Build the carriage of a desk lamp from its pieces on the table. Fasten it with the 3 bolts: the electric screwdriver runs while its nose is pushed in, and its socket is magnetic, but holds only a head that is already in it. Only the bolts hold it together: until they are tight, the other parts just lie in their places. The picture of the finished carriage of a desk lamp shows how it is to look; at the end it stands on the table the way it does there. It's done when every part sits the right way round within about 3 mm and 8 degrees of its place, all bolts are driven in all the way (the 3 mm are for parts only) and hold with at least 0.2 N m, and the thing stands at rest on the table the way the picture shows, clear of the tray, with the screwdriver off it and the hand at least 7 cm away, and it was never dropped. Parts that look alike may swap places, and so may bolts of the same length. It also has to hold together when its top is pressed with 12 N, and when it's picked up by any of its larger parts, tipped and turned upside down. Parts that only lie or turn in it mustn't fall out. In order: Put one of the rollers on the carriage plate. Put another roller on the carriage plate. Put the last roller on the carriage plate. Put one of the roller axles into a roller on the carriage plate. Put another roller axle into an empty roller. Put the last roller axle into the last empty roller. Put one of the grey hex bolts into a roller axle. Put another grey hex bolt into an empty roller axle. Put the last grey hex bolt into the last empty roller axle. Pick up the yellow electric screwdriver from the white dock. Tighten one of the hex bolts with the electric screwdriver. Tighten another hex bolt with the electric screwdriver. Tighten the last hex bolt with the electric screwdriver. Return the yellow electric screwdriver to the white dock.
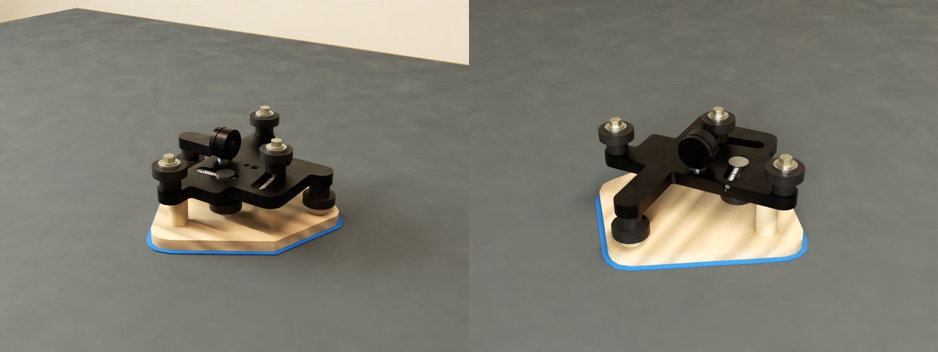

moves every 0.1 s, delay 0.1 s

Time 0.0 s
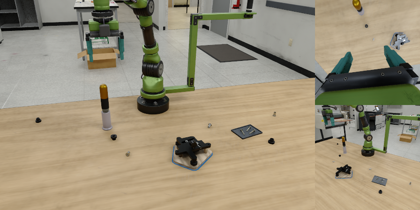C526 R459574476500600501597499523094e489537545

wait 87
R500505501500502500500
R499511503500504500460
R498519506500509500460
R497527509500514500460
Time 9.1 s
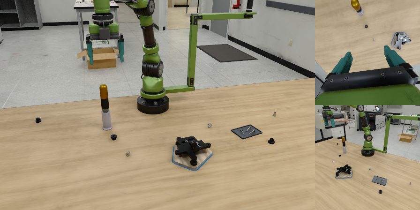C526 R459577477500600501598499518094e490537546

R497533513500520500500
R497536516500525500460
R497541515500522500461
R498546511500517500500
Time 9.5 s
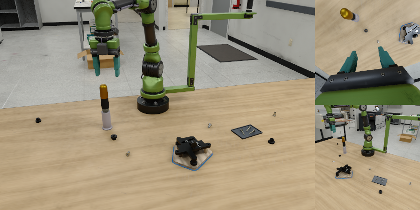C526 R458593483500600501599500487056e492536552

R498549508500513500500
R499551505500509500500
R499552503500507500500
R499551502500506500500
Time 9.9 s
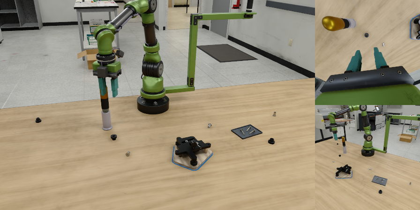C526 R457615487501600501595500469038e492535553

R499551503500506500500
R500551503499505501500
R500548503499504501500
R500544503500504500500
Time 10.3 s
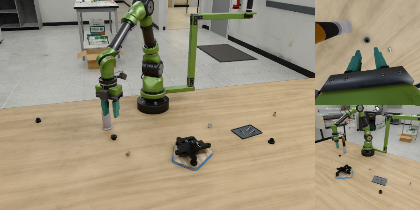C526 R457638488500600501592500461038e489537545

R500538503500504500500
R500531502500503500500
R500521502
R500512501499501500500
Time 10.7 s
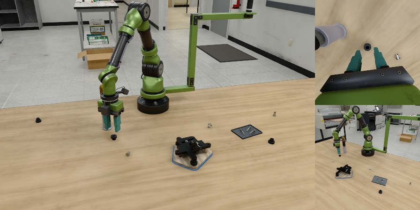C526 R457654489501600501590500456038e485541536

R500506500
R500502500
hold
hold
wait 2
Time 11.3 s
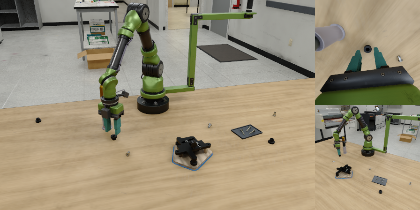C526 R457657489500600500590500456038e484542535

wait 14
R500502500
R500505500
R500509500
R500514500
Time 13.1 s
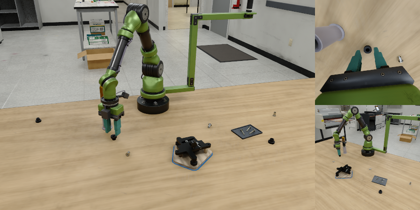C526 R457658489500600500590500456038e484542534

R500515500
R500511500
R500506500
hold
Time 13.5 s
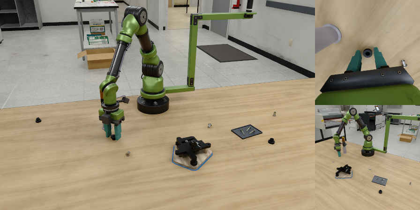C526 R457664489501600500590500456038e482545530

hold
R500500500500500500462
hold
hold
hold
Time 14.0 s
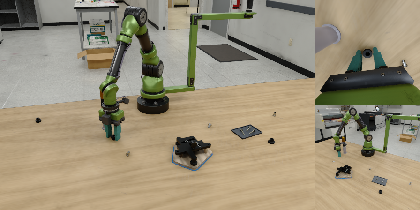C526 R457664489501600500590500456027e482545530

hold
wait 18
R500496500
R500491501
R506484499500501500500
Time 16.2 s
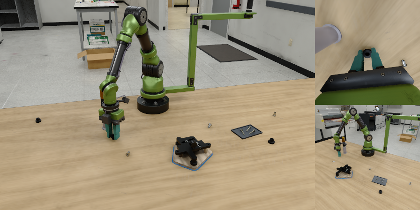C526 R457663489501600500590500456025e482545530

R514479496501503500500
R526477492501507500500
R538479489500510500500
R545483488500511500500
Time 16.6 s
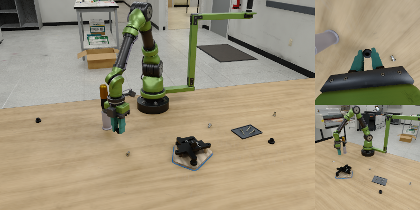C526 R465653487500600501586500449025e488541535

R547486487500512500500
R549489486500512500500
R550493485500512499500
R549497485500512499500
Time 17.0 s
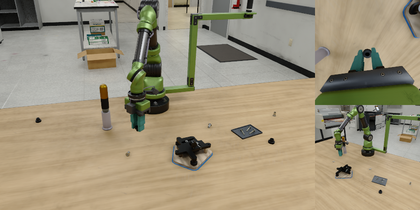C526 R487647481499600501575501434025e496539539

R549500485500512500500
R549501486499512500500
R548501488499511499500
R546501489500510499500
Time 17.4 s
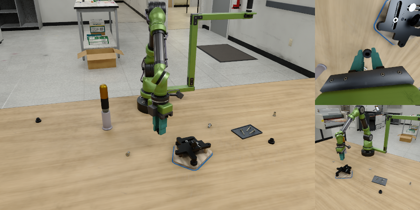C526 R508647474499600501562501422025e503541535

R545501490500509500500
R539501492500508500500
R531501495500506499500e509505493
R522501496499504499500
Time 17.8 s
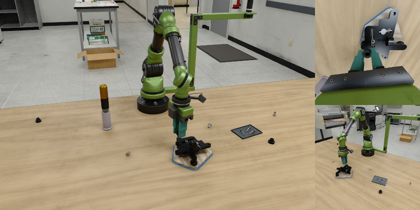C526 R527648471499600501551502414025e510544531

R514502497499503500500
R507501499
R502500500
hold
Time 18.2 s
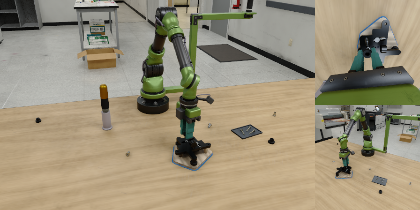C526 R532648470499600500548501412025e513545529

R500500500
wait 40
R500501500
R501502500
R501503500
R501503500
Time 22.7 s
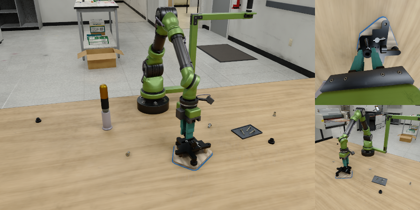C526 R532649470499600500548501412025e513545529

R500504500
R500504499
R500504499
R500505499
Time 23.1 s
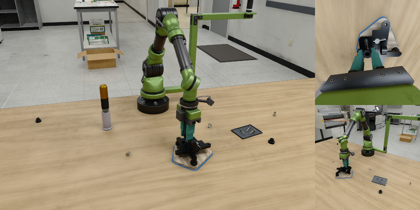C526 R532650469499600500548501412025e513546528

R500504499
R500503500
R500503500
R500503500
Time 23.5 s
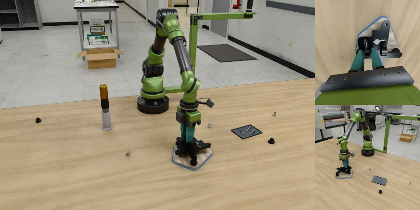C526 R532652469499600500548501412025e514546527

hold
R500500500
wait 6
R500500500500500500515
R500500500500500500509
hold
hold
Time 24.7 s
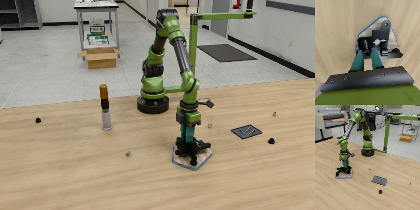C526 R532653469499600500548501412025e514546527

hold
hold
hold
hold
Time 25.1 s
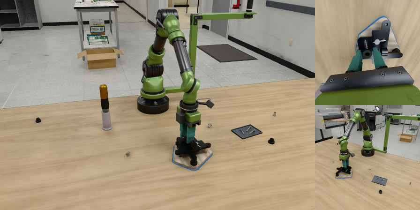C526 R532653469499600500548501412034e514546527

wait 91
R500499500
R500495500
R501490501500500499504
R507486507502499496500
R516485514505497492500
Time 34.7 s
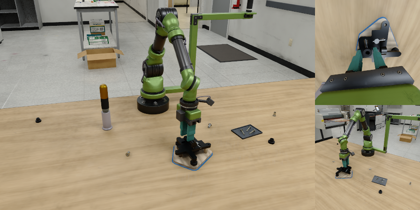C526 R533650469500600500548500412034e513546528

R528489522508496486500
R540494528511494481500
R547497525513493480500
R552498518514494481500
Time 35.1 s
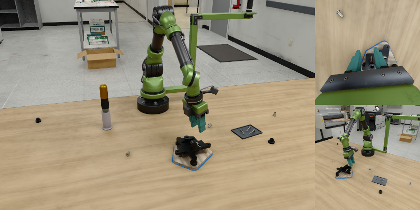C526 R547645480523596515555500416038e510544530

R553500510513495482500
R552503503511495484500
R551505499510496487500
R551507497509496489500
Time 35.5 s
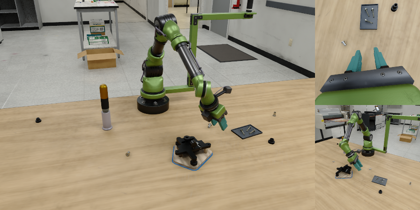C526 R571646483544583535562500421038e512551519

R552509496508497490500
R551511496507497490500
R550512496506498491500
R550512496506498492500
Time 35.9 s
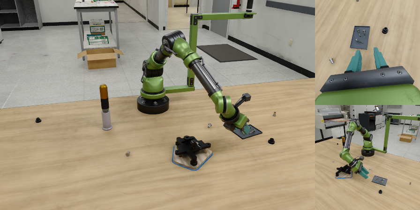C526 R590649482552572546566501425038e520565507

R547513498506498493500
R542512500506498494500
R535510500504499495500
R528509499503499496500
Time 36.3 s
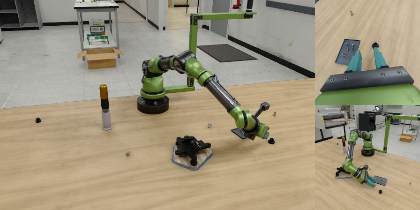C526 R613654481558560555569501427038e530584501

R520506499502500497500
R512504499501500498500
hold
R501501500
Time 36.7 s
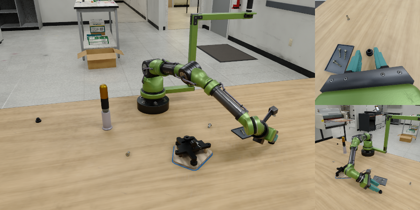C526 R620656481560556557569500428038e536594501

hold
hold
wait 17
R501501500
R502501500
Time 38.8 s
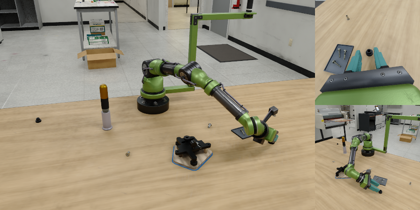C526 R620657481560556557569500428038e536594501

R502502501
R502502501
R502503501
R502504502
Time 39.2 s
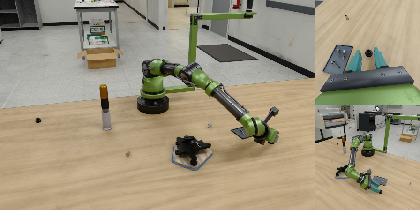C526 R621657481560556557569500428038e537595501

R503504503
R504503503
R504503502
R503503502
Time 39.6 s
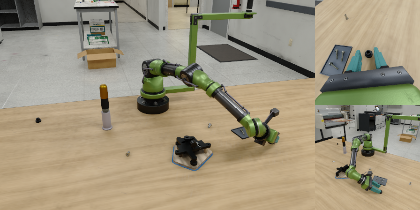C526 R623659482560556557569500428038e538596501

R503503502
R504503502
R503504502
R502504502
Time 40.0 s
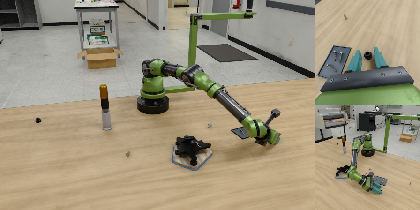C526 R624660483560556557569500428038e539598501

R502505502
R502505501
R501505500
R500505500
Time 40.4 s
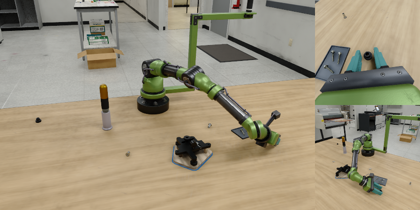C526 R625663484560556557569500428038e540599502

R500505500
R500505500
R500500500500500500500
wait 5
R500500500500500500462
hold
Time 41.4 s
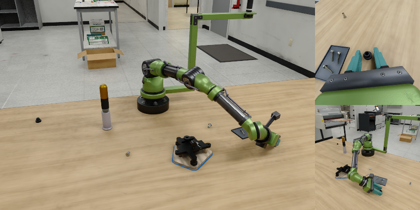C526 R625663484560556558569500428038e540600501

hold
hold
hold
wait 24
R499496500499500501500
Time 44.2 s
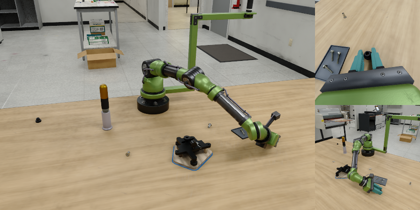C526 R625663484560556558569500428025e540600501

R498491500498500502500
R498485500497500503500
R497482500496500504500
R495487499494500507500
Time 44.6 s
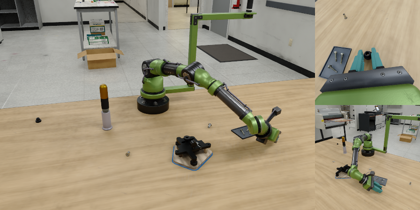C526 R624658484558560555569500428025e539595502

R493494498491500510500
R492499498489500512500
R490500498488500512500
R489500498488500513500
